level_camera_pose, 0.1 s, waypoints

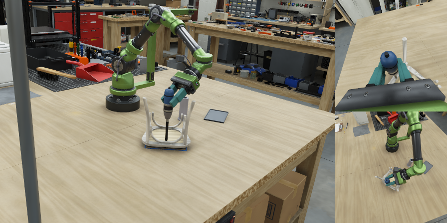R 31 401 1146, -58 59 -55, -69 0 72, 35. Camera 596, 2 36 93, 100 -6 0
R508600536442559445431500572035

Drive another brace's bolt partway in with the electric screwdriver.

R508598536445560441427500569025
